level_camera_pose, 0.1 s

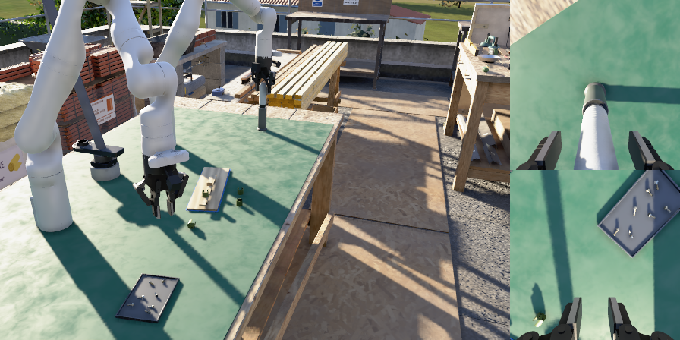R -215 539 947, 0 100 0, -84 0 -54, 26. L 41 511 1969, 0 100 0, 66 0 -75, 64. Camera 702, 0 42 91, 100 -1 0
R446635487500600500416500446026 L510628742500600500566500425064

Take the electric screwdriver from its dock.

L510629742500600500566500425064
